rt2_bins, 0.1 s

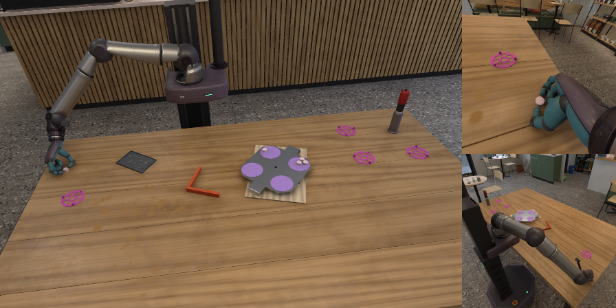R 364 -546 -3, 27 41 -87, 83 -56 -1, 17, tips 17 25 106, 17 69 107, 6 43 74, -10 40 66, -21 39 60. Base. Camera 1453 87 877, -78 5 -62, 10 99 -4

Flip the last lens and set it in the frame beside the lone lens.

0 128 128 128 118 135 128 209 128 128 128 128 128 128 128 128 128 128 128 128 128 128 128 128 128 128
